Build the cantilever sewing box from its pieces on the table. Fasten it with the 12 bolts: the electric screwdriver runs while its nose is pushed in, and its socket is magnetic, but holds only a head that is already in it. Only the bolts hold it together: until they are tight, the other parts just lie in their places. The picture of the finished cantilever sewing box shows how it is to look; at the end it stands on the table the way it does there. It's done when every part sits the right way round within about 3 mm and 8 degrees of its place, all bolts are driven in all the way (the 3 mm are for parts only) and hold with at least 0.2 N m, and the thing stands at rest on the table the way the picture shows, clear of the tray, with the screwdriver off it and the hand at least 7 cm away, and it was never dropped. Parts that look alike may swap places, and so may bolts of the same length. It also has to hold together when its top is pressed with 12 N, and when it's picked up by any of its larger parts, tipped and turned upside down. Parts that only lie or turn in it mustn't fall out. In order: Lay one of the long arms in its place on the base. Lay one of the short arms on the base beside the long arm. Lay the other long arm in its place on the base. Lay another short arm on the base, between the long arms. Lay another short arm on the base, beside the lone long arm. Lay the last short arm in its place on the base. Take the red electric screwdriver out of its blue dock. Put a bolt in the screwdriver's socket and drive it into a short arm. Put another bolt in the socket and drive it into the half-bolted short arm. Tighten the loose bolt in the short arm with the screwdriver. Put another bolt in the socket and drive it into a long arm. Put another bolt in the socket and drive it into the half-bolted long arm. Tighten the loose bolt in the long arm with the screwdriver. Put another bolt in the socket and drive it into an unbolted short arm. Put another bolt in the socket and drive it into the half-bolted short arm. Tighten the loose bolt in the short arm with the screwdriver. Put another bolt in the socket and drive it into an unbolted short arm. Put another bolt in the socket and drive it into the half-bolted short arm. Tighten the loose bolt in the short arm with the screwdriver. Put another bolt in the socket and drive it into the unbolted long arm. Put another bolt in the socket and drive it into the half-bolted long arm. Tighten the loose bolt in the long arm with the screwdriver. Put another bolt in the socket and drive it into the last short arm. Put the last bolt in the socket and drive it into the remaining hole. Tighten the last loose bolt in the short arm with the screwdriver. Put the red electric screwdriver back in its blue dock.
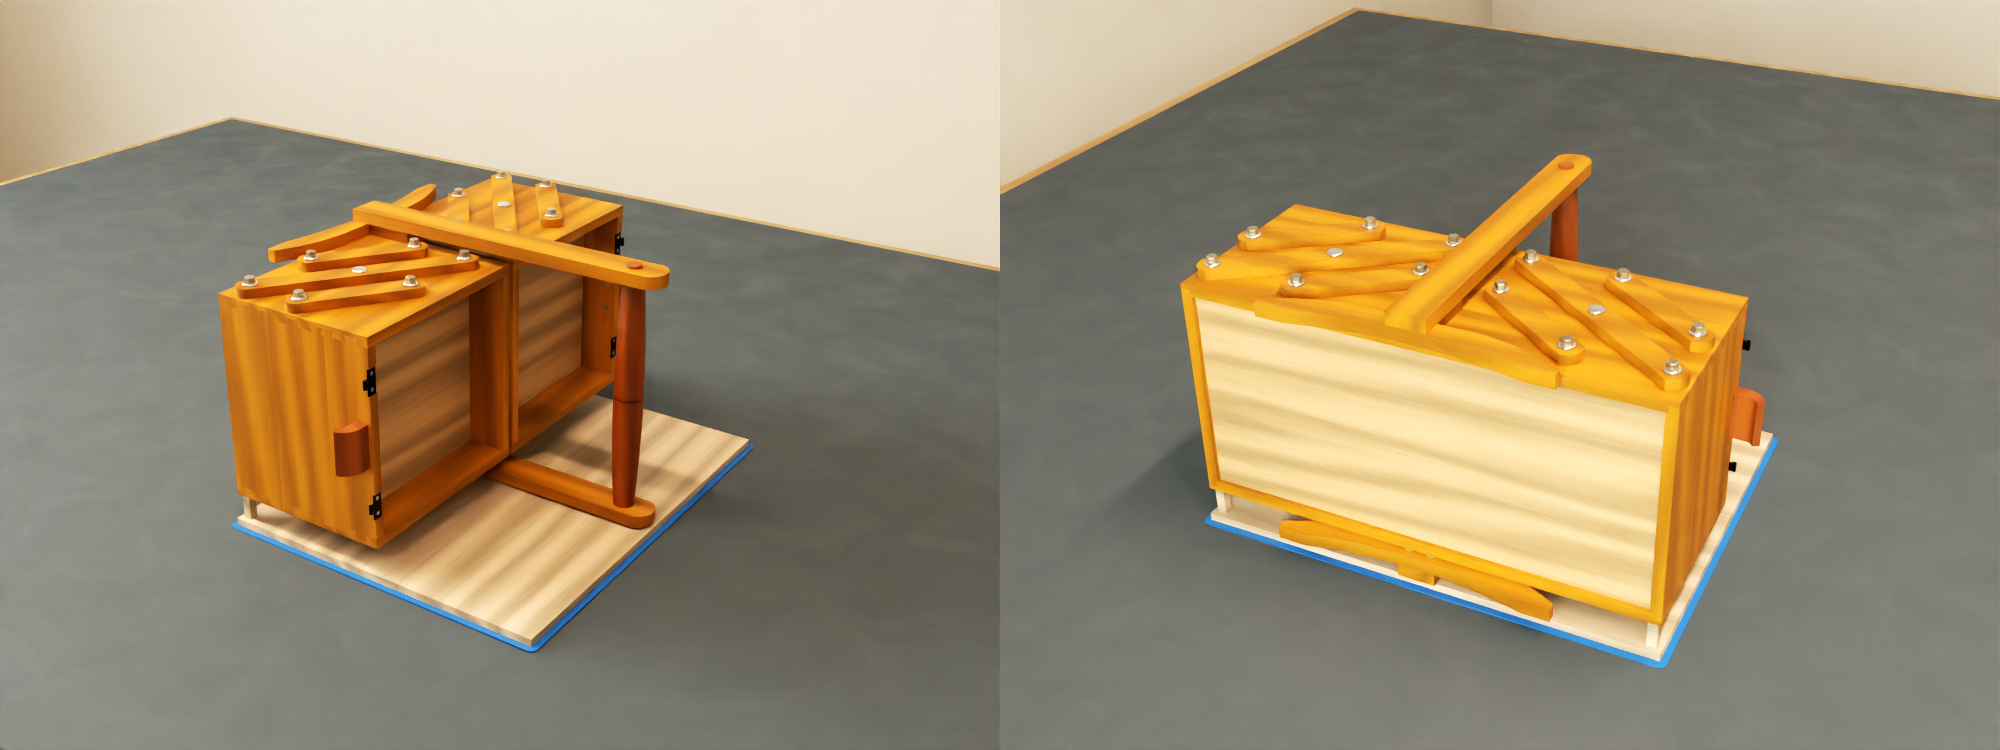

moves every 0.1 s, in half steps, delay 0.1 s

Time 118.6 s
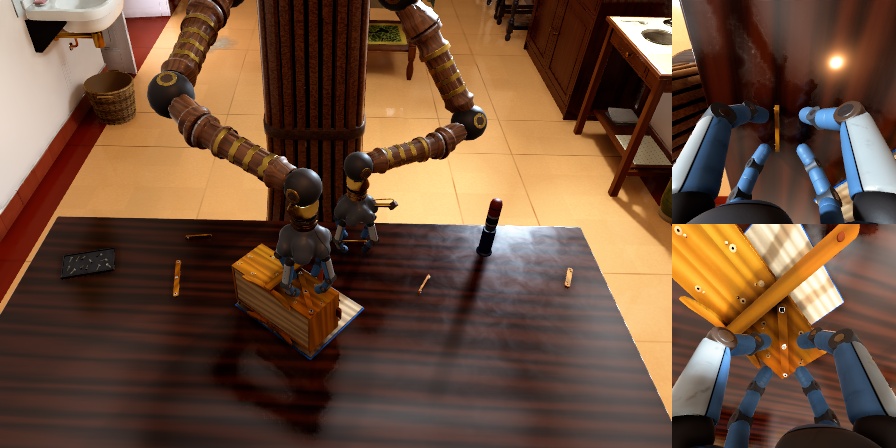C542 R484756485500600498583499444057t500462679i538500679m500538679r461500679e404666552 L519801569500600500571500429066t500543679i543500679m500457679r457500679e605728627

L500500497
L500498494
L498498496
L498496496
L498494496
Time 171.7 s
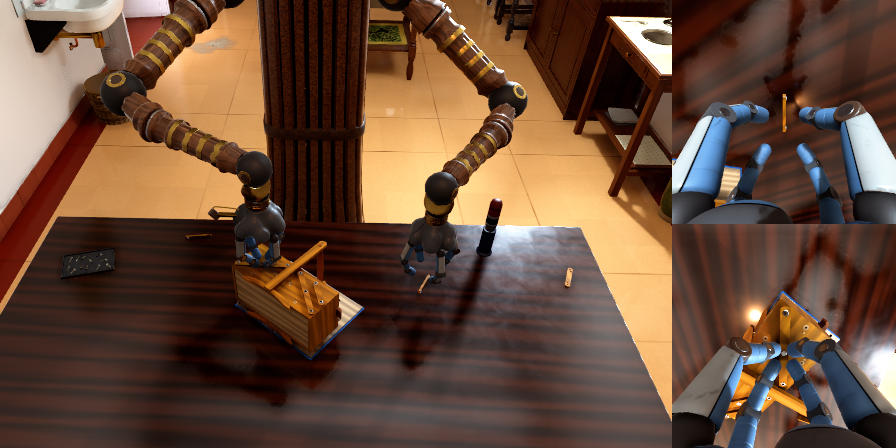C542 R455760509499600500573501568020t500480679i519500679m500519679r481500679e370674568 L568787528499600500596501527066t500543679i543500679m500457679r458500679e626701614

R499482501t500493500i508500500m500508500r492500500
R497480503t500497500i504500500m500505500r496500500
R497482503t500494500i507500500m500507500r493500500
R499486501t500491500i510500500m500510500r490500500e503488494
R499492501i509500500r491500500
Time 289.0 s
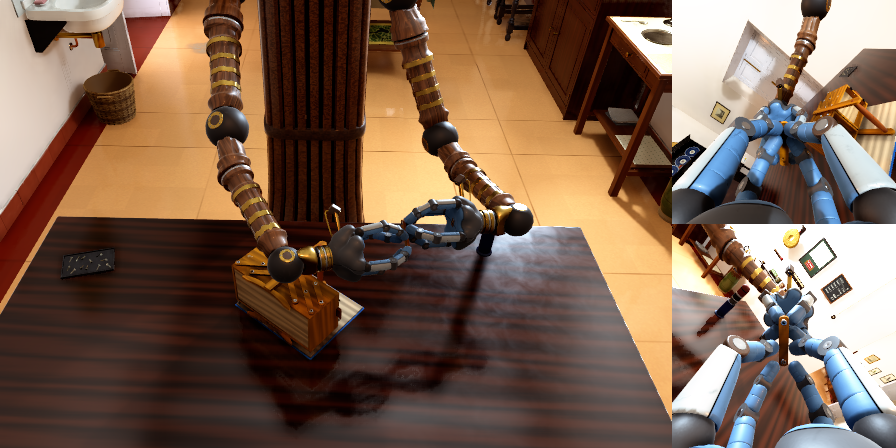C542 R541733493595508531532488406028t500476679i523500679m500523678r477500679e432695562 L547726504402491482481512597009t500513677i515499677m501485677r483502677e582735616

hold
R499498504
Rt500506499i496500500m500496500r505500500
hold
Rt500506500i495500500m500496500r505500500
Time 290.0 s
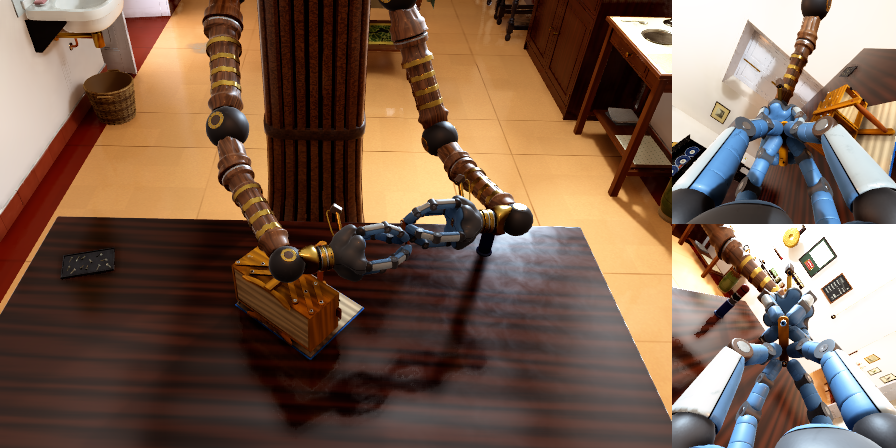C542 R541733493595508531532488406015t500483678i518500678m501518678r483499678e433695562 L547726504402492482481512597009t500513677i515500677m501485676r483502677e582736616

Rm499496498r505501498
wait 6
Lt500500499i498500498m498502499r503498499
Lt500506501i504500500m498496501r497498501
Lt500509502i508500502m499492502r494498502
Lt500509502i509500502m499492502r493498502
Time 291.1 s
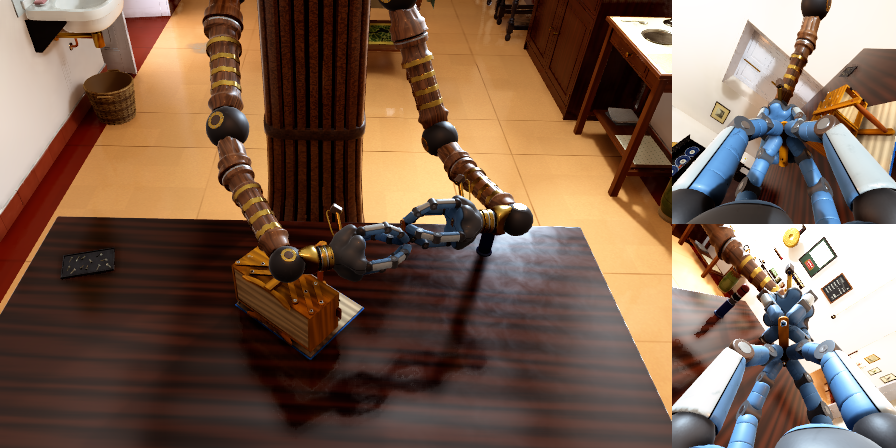C542 R541733493595508531532488406013t500485677i516502677m502517677r484498678e433695562 L547726504402492482481512597013t500517677i516500677m501484676r482501677e582736616

Li506500502m499492503
Lm499496502
Lm500499501
L500498503
L503498503
L506498503t500503500i503500500m500498500r497500500
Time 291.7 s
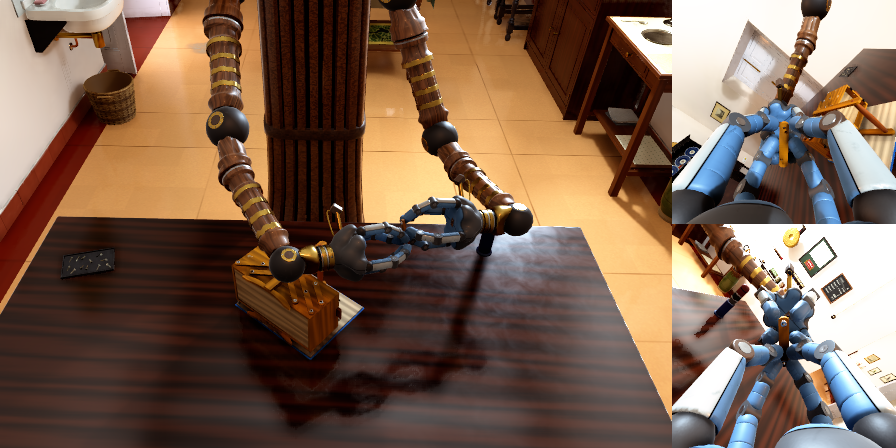C542 R542733493595508531532488406013t500485677i516502677m501517677r484498678e433695562 L547726504402491482481512597028t500524679i524500679m500476679r476500679e582735616

L510498504t500504500i504500500m500497500
L516498506t500502500i502500500
L520498508t500506500i507500500m500493500r494500500
L521500506t500506500i507500500m500493500r493500500
L514498505
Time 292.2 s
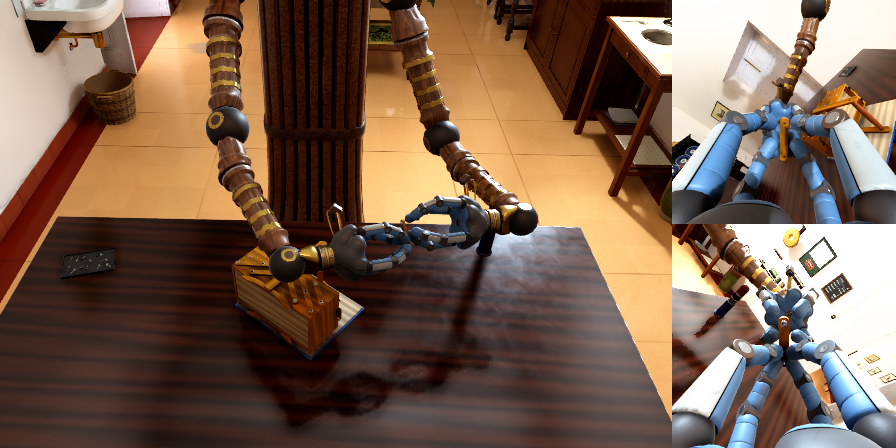C542 R542733493595508531532488406013t500485677i516502677m501517677r484498678e433695562 L551727505402491482481511597036t500528679i527500679m500472679r473500679e583735616

hold
Lt500501500
hold
hold
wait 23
R487496505 L507500504
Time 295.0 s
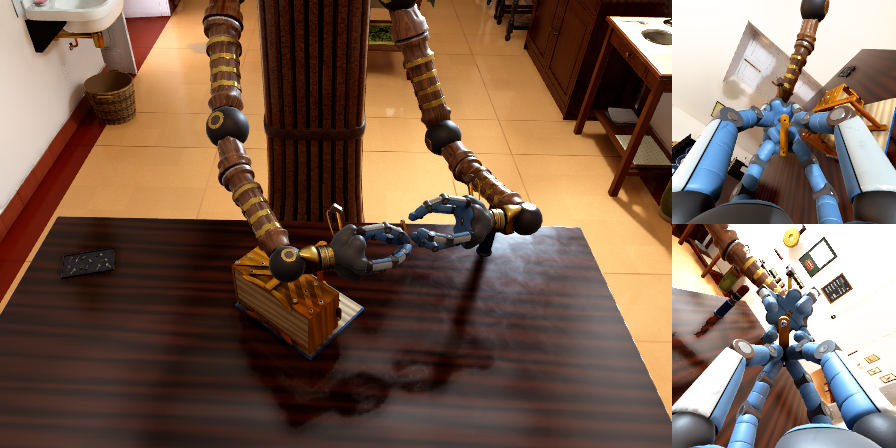C542 R542733493595508531532488406013t500485677i516502677m501517677r484498678e433695562 L553727505402491482481512597047t500533679i533500679m500467679r467500679e584734616

R469496504496500502500 L523502508
R448498506487498505500 L539502517500500494500t500505500i505500500m500494500r495500500
R434502515474496511500 L549502529499500483500t500511500i511500500m500489500r489500500e533490509
R427506525461494516500 L558502543500500470500t500513500i514500500m500486500r486500500
R425508528453490519500 L562504560500500459500i510500500
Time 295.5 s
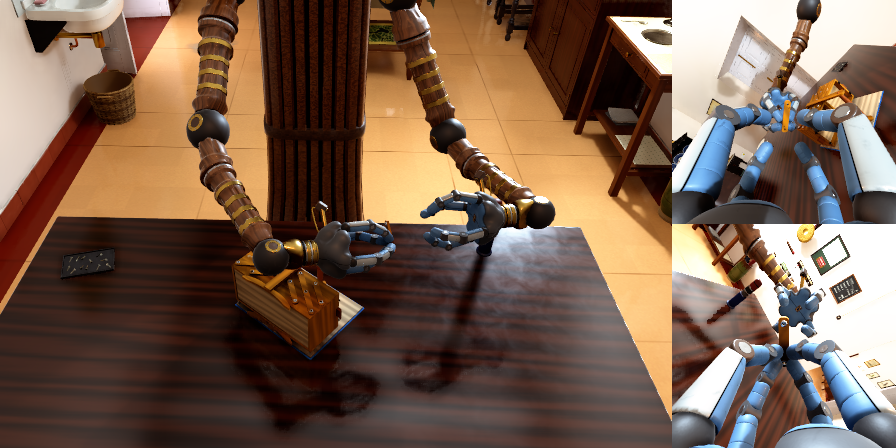C542 R530734495593518531534476409013t500485677i516502677m501517677r484498678e420697564 L563728509402500481482513597062t500541679i540500679m500460679r460500679e588734618

R428510528448486520500 L562506566499502450500
R430508525448482520500 L562506566499504448500
R434508524450480522500e436472501 L560504561501504446500e543486524
R439508522451478523500 L557504559502506445500e558478532
R440508524453474524500 L555502559503508443500e568472536
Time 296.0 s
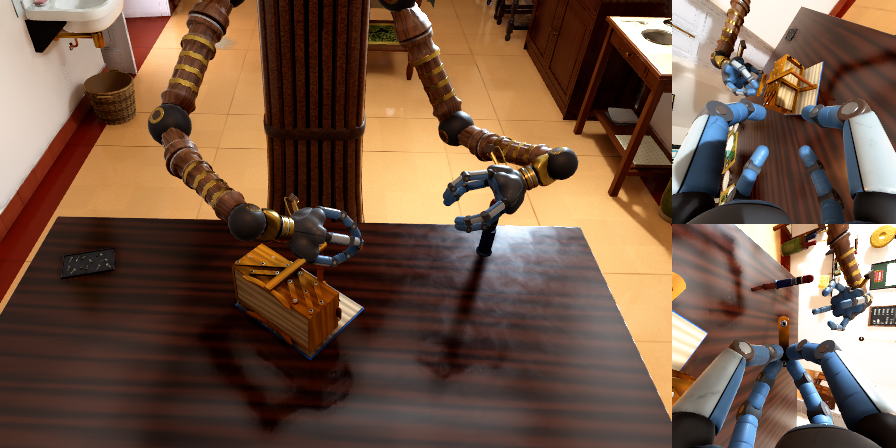C542 R511738501583549527553446435013t500485677i516502677m502517677r484498678e394697568 L581732526412544482490520598076t500547679i548500679m500452679r452500679e596733627

R443508523456472524500 L552502559503508443500e571468538
R443508523457470526500 L552504559504508446500e572462542
R443508523460468526500 L552504559504510446500e575454545
R446508523461466527500 L552504559504510446500e583442549
R446508523464464527500 L553504557506510446500e591428554
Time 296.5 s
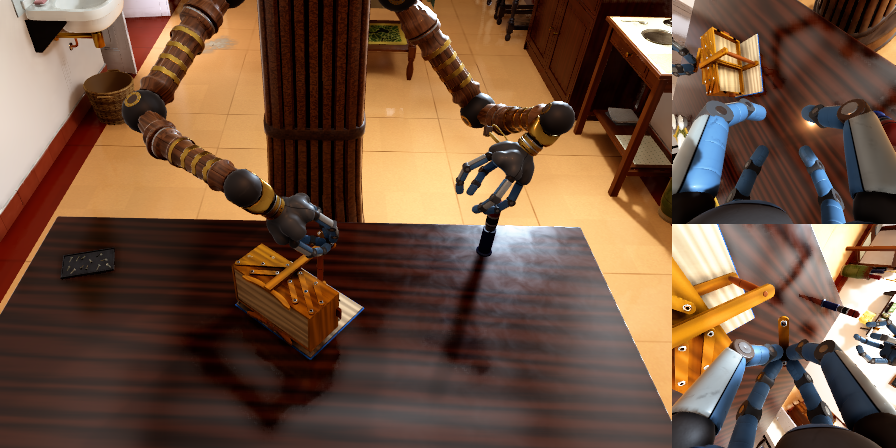C542 R495742507562576520579442478013t500485677i516502677m502517677r484498678e380687568 L597735543445583489507518598076t500547679i548500679m500452679r452500679e614725640

R444508525466462528500 L555506559507508449500e591416554
R442510525469460528500 L553506560507508452500e584412553
R440510526473460529500 L549506556505508459500e573410548
R437512524474458531500 L543506551506508467500e564410540
R436512525477458531500 L537508542505506474500e552416532
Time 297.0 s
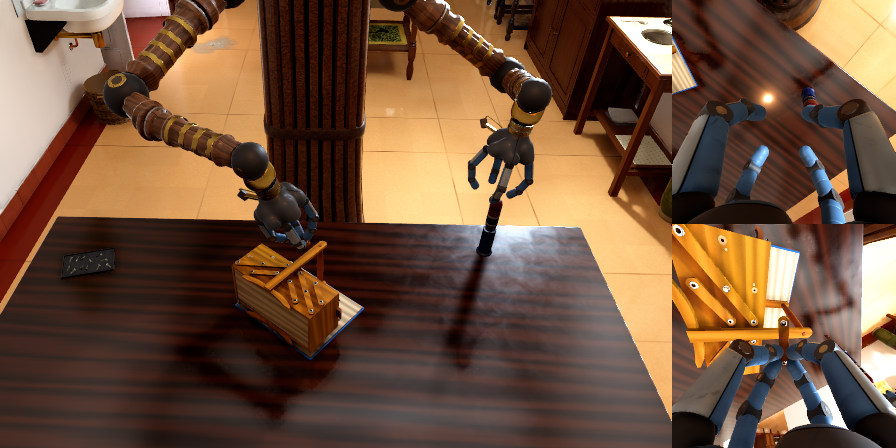C542 R478746513533594511590465526013t500485677i516502677m502517677r484498678e371675567 L613738558487599497520506598076t500547679i548500679m500452679r452500679e637704657

R436512525480460530500 L528510531505504480500e540430521
R437514524484462529500 L516512521504502487500e526448510
R443518521488468525500 L506516511e516468504
R454524517492474520500 L500514506
R471532514495482514500
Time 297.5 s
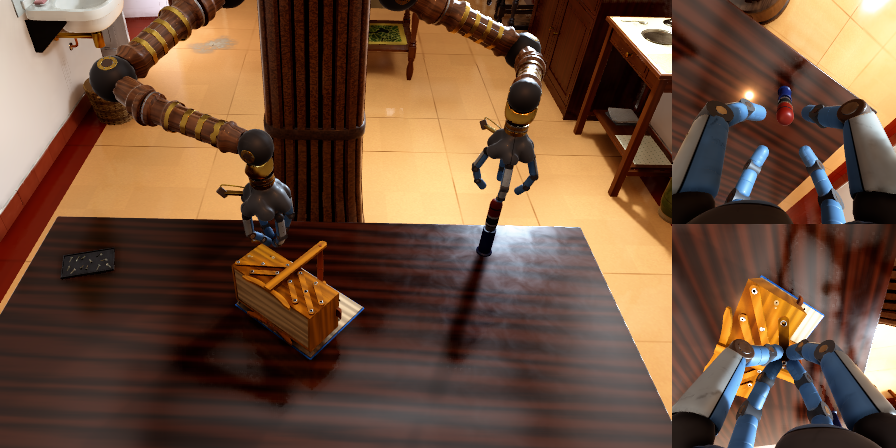C542 R461751518506600502580494560013t500485677i516502677m502517677r484498678e366664567 L619743565500600500523500597076t500547679i548500679m500452679r452500679e646687664

R486532509498490509500
R494528503499496504500
R499518501
hold
hold
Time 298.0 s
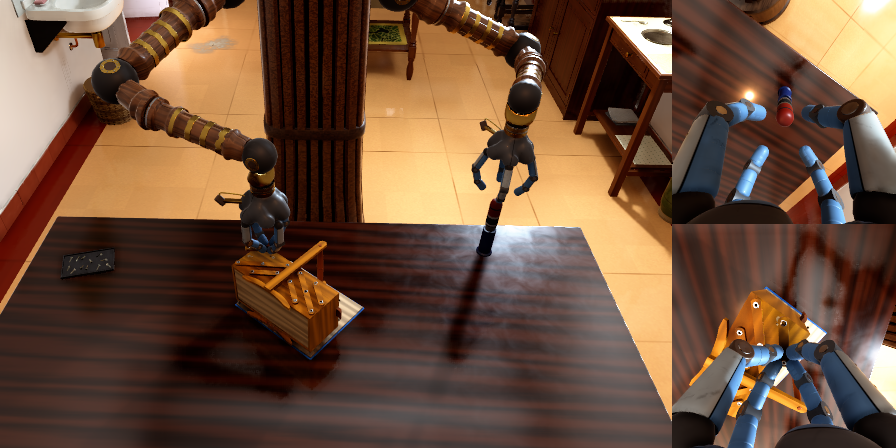C542 R458758519500600500576500566013t500485677i516502677m502517677r484498678e367666566 L619743565500600500523500597076t500547679i548500679m500452679r452500679e646687665

hold
hold
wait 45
R499504499501502501500
R498510493500504503500
R498514493
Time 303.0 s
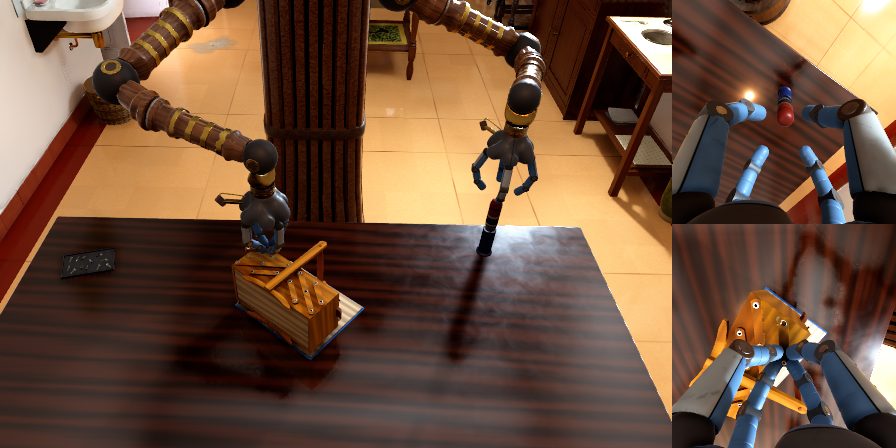C542 R458759519500600501576500565013t500485677i516502677m502517677r484498678e368666566 L619743565500600500523500597076t500547679i548500679m500452679r452500679e646687665

R498512496
R499506499
hold
hold
L499498501
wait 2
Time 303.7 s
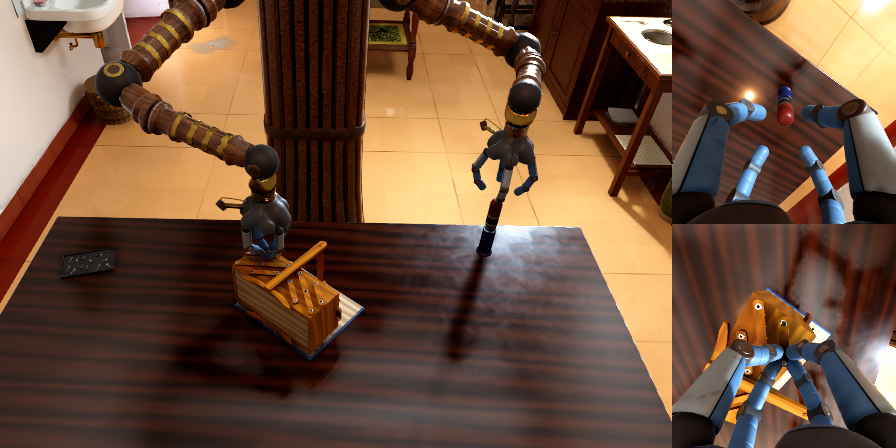C542 R458761517499600500577501564013t500485677i516502677m502517677r484498678e369667566 L619743565500600500523500597076t500547679i548500679m500452679r452500679e646687665

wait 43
R497500503
R499504501
R499506501
R499506501
R499504501
R497502503
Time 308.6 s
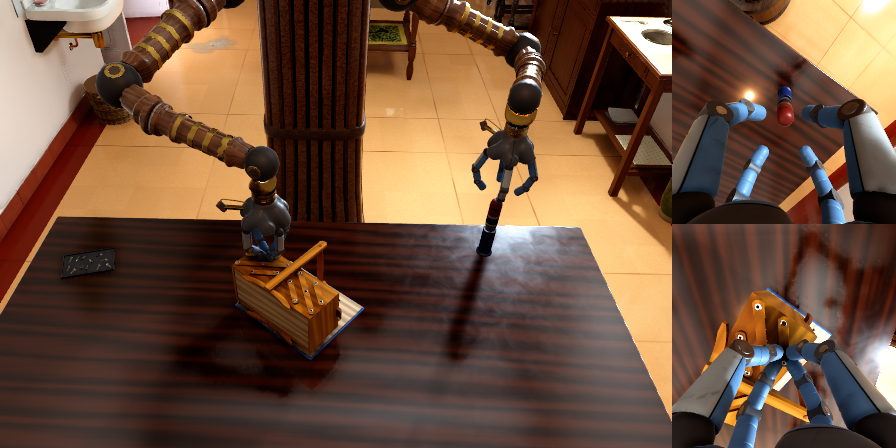C542 R458762517499600500577501564013t500485677i516502677m502517677r484498678e369668566 L619743565500600500523500597076t500547679i548500679m500452679r452500679e646687665

hold
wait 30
Ri498498499r503502498
Rt500498500i500498500m498500500r500502499
Rt500494501i505498501m498504501r495502500
Rt500492502i507498502m499506502r493502501
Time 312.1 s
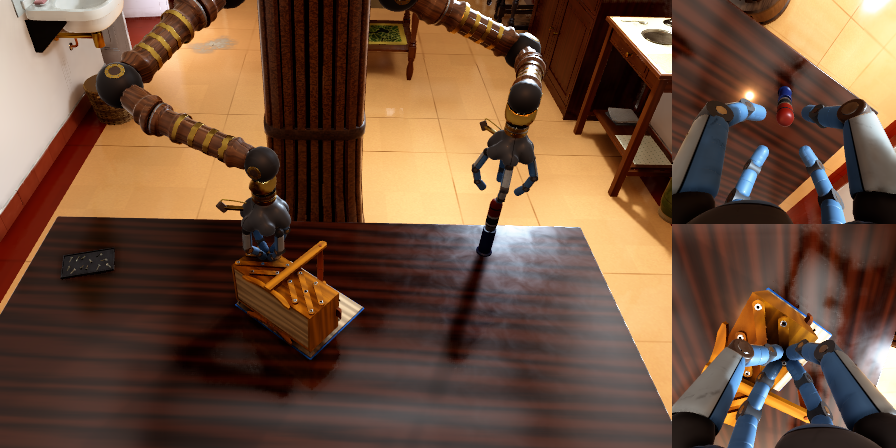C542 R458762517499600500577501564014t500484677i516501677m501517677r484498677e369668566 L619743565500600500523500597076t500547679i548500679m500452679r452500679e646687665

Rt500493502m499507502r493501502
Rt500497501m500504501
hold
R499496501r499500500
hold
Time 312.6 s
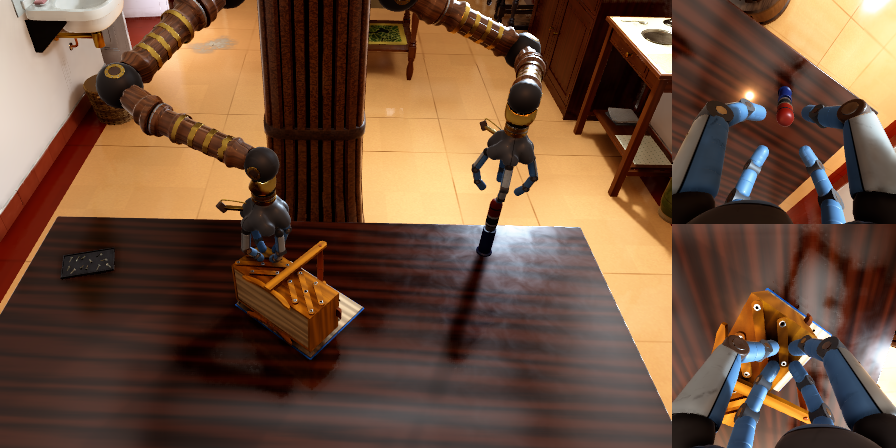C542 R458763517499600500577501564028t500476679i523500679m500524679r477500679e369668566 L619743565500600500523500597076t500547679i548500679m500452679r452500679e646687665

R499496501
R499494501e504492496
R499492501
R497490503
R497486503
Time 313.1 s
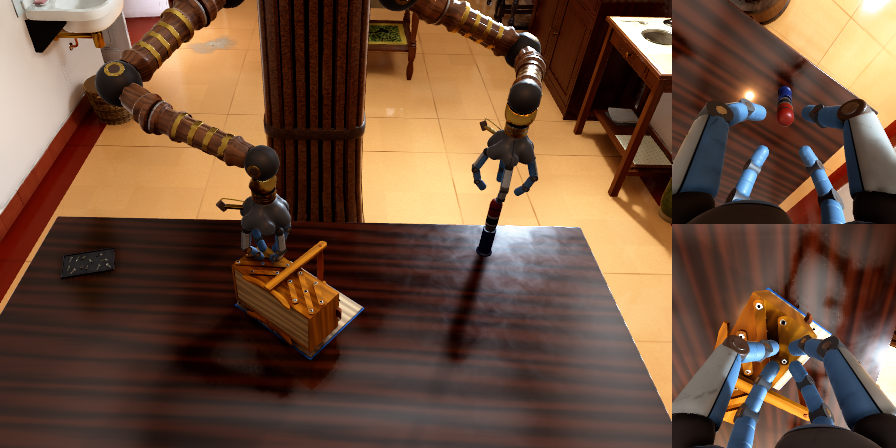C542 R458761517499600500577501564028t500476679i523500679m500524679r477500679e369667566 L619743565500600500523500597076t500547679i548500679m500452679r452500679e646687665

R497482503t500497500i504500500m500503500r496500500
R499482501t500493500i508500500m500507500r493500500
R499482501t500497500i504500500m500503500r497500500
R500482503t500494500i507500500m500506500r494500500
R499480501t500490500i510500500m500510500r490500500
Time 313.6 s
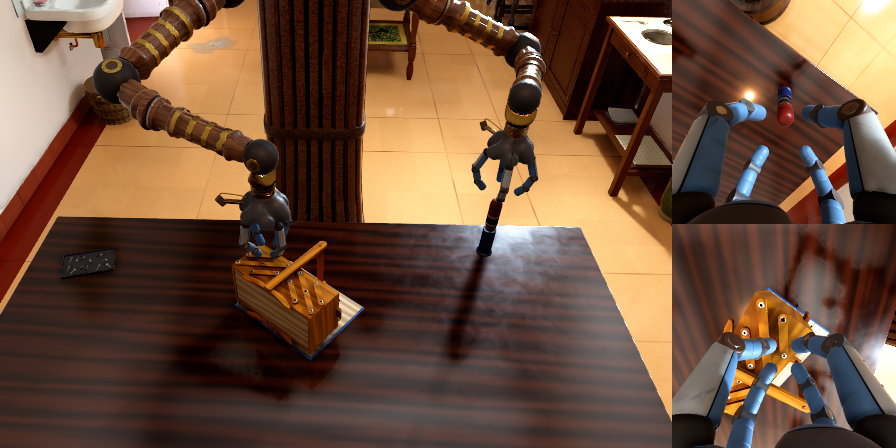C542 R458757517499600500577501564037t500471679i528500679m500528679r472500679e369665565 L619743565500600500523500597076t500547679i548500679m500452679r452500679e646687665

R497478503
R497474503
R497472503
R499474501
hold
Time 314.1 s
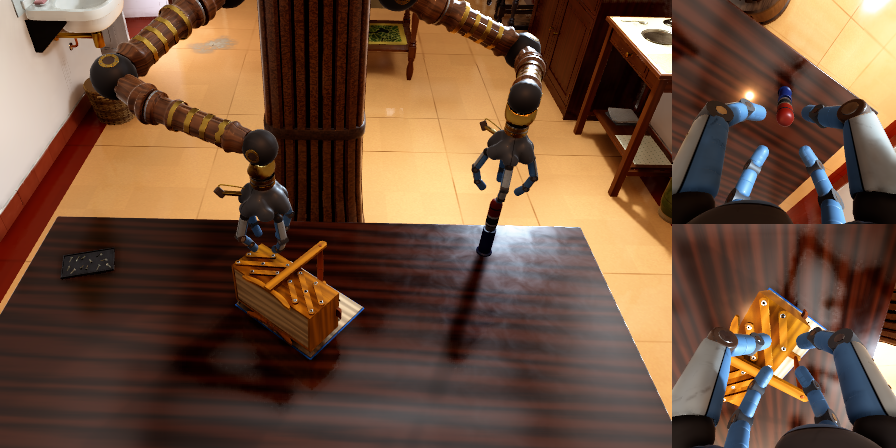C542 R458750517499600500577501564057t500461679i538500679m500538679r462500679e368662565 L619743565500600500523500597076t500547679i548500679m500452679r452500679e646687665

hold
R497500503
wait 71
Ri501500500r499500500
Rt500492503i514500504m500509503r486500504
Rt500471506i541500507m500531506r459500507
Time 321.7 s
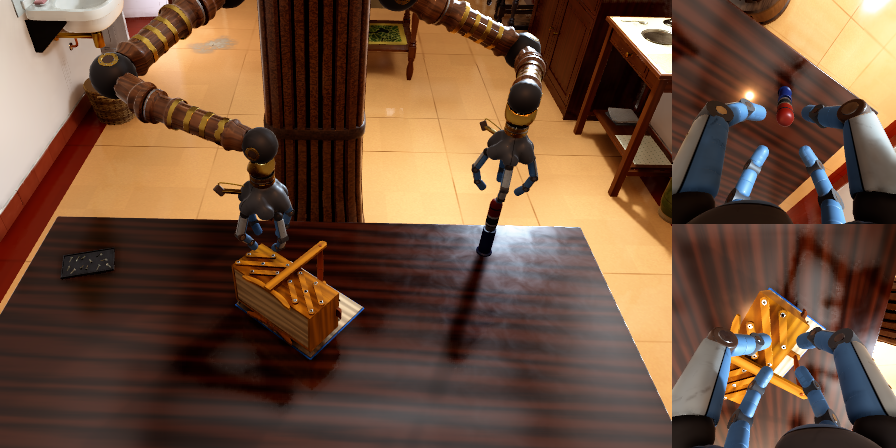C542 R458749517499600500577501564057t500461679i538500679m500538679r462500679e367661565 L619743565500600500523500597076t500547679i548500679m500452679r452500679e646687665

Rt500445503i574500497m500554503r426500497
Rt500442497i581500482m500559497r419500482
Rt500463494i559500478m500542494r441500478
Rt500481495i535500480r465500480
Ri517500487r482500487
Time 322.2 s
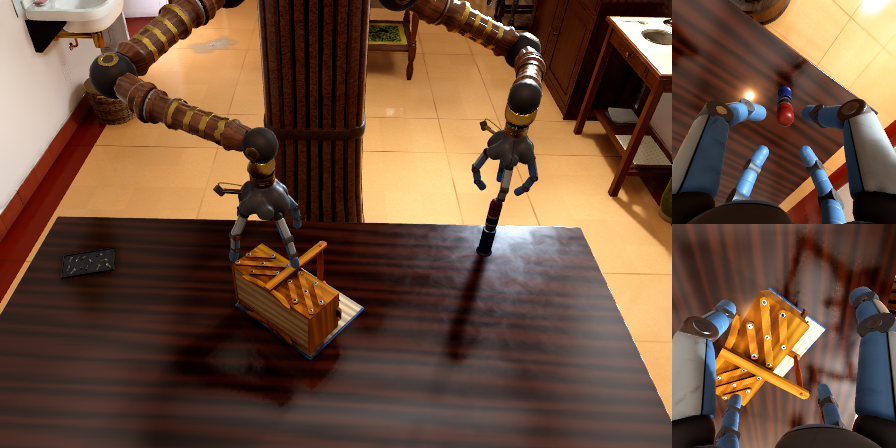C542 R458749517499600500577501564187t500396681i628500671m500603681r372500671e367661565 L619743565500600500523500597076t500547679i548500679m500452679r452500679e646687665

Ri509500493
Rt500500499
Rt500501500i505500496
Rt500501500
Ri502500498
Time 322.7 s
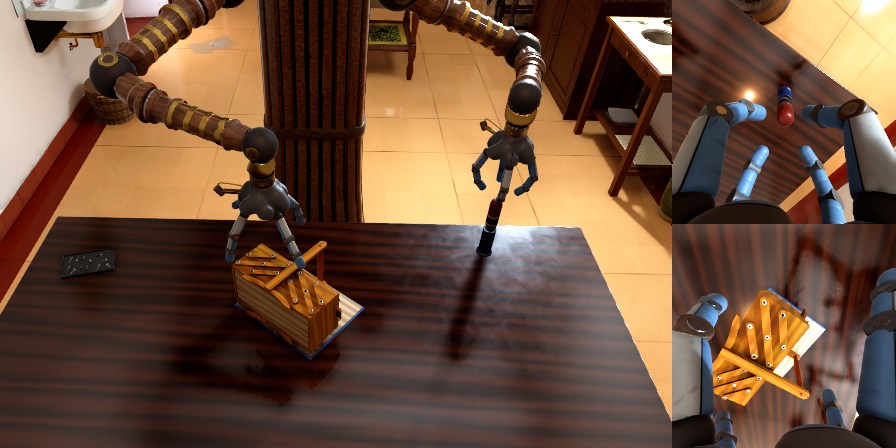C542 R458749517499600500577501564196t500390679i644500659m500609679r354500658e367661565 L619743565500600500523500597076t500547679i548500679m500452679r452500679e646687665

hold
hold
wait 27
R497496503t500504500m500497500 Le507488493
R489486503500502500500t500509500m500491500e494486500 L497492503499492499500e514472494
R475480507t500512500m500489500 L497488503499484499500e515464492
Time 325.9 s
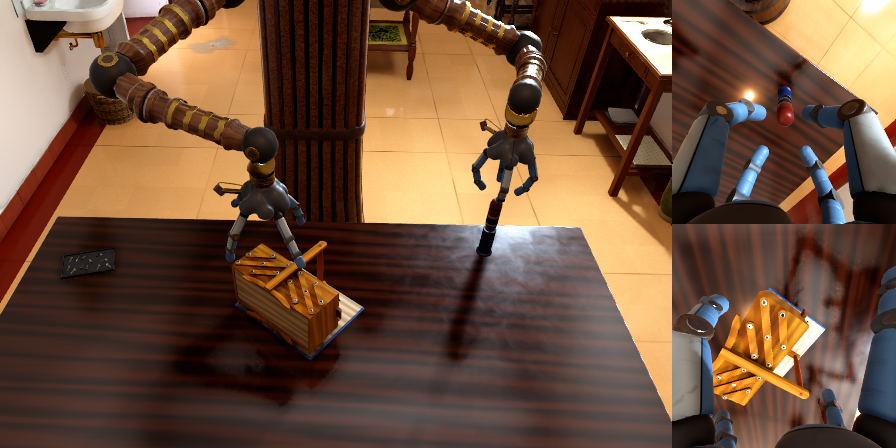C542 R458749518499600500577501564195t500393679i646500657m500607679r354500658e367661565 L619743565500600500522500597076t500547679i548500679m500452679r452500679e647686665

R454492515500506500500t500510500m500490499 L497488503500478500500e511474491
R431510521500510500500t500507500m500490499 L497490503500474500500e511474491
R415522525501512499500t500505500m500490500 L497494503500476500500e512470492
R408526526501514499500t500505500m500488500 L499500501500482500500
R405528526500516500500t500506500m500488500 L499508501500490500500
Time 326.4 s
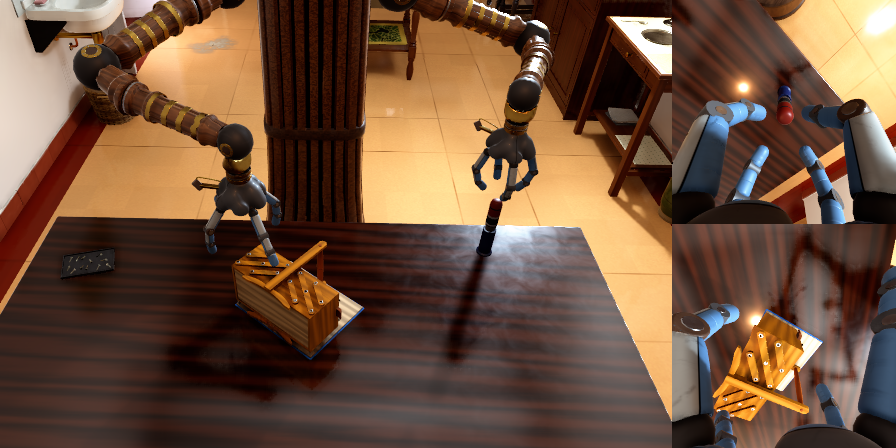C542 R441750522499600501582500557163t500407679i646500657m500589679r354500658e356660573 L619741565501600500501500600076t500547679i548500679m500452679r452500679e650677664

R403528528500516500500t500507500m500489500e440510562 L499512501500494500500
R403528528500518500500t500508500m500488500
R405528529500520500500t500508500m500488500
R405528529500520500500t500508500m500488500e453508566
R403528528499520501500t500508500m500488500
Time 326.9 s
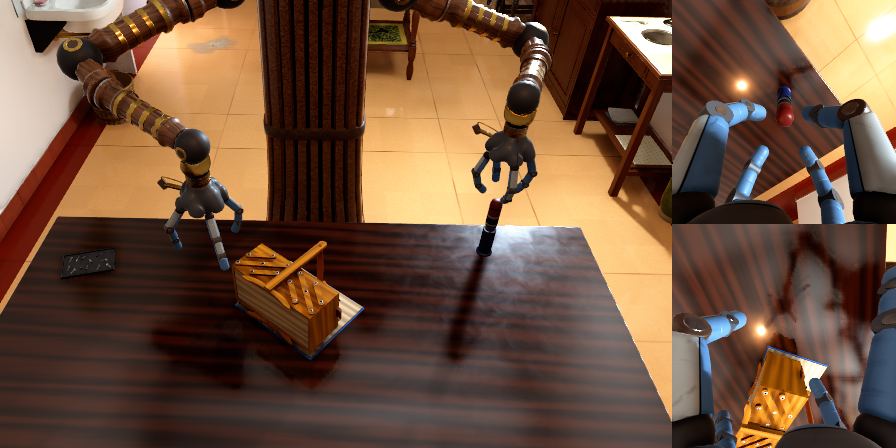C542 R415759529500600500591500542132t500419679i646500657m500571679r354500658e338664592 L619743565500600500497500600076t500547679i548500679m500452679r452500679e650678664

R405526526499520501500t500508500m500488500
R406526528500520500500t500508500m500488500
R405524526500522500500t500510500m500488500e467502562
R406526528501522501500t500511500m500488500
R406526528501522501500t500512500m500488495
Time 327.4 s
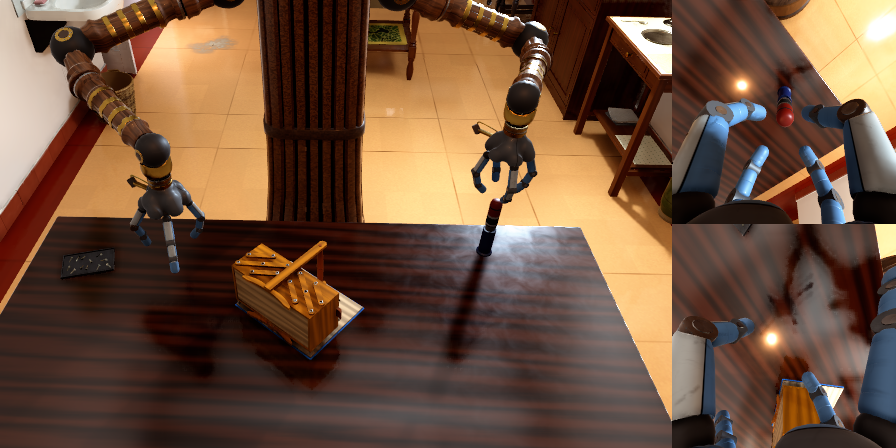C542 R389766536500600500597500523100t500433679i646500657m500553679r354500658e327665611 L619743565501600500497500600076t500547679i548500679m500452679r452500679e650678664

R406526528500520500500t500512500m500487490
R405526529500520500500t500513499m500489488
R405526529499520501500t500513497m500489489e484502556
R405526526499520501500t500513492m500489493
R405526526500520500500t500510491m500489497
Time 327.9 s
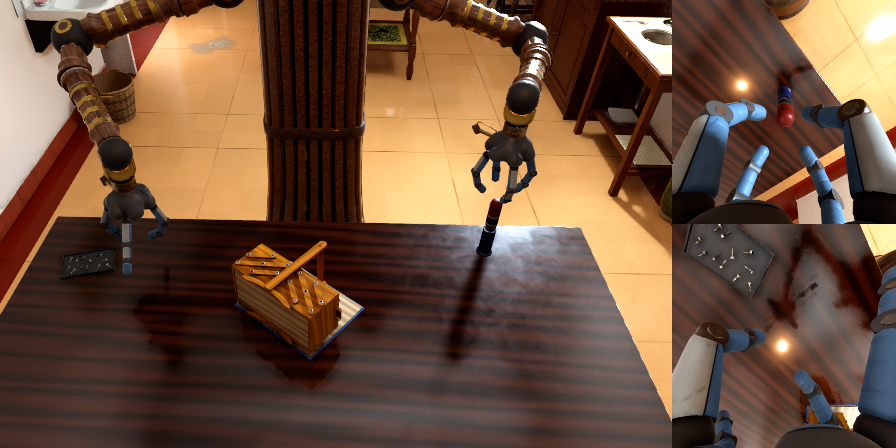C542 R363774543500600500600500504060t500454677i646500657m500533665r354500658e320667629 L619743565501600500497500600076t500547679i548500679m500452679r452500679e650678664

R406528528500520500500t500509489m500490499
R408528526499518501500t500512491m500488499
R410524526499516501500t500510494m500493499e496502534
R415522527499514501500t500507498m500495500
R424518523499512501500t500505499m500496500 L500500503
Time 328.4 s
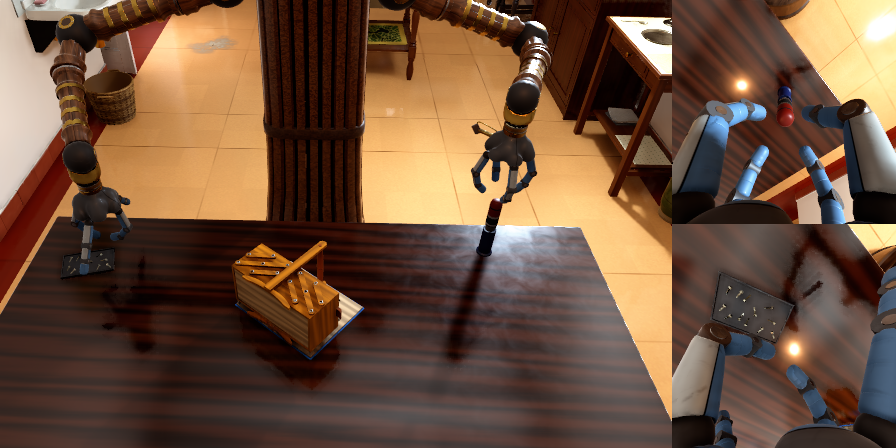C542 R337781549500600500599500487027t500472663i646500657m500519663r354500658e318669642 L619743565501600500497500600076t500547679i548500679m500452679r452500679e650678664

R437518518500508500500t500504500
R450518513501506501500t500505500
R465520511500506503500t500509500
R482520508499504501500t500505500
R493518505t500505500
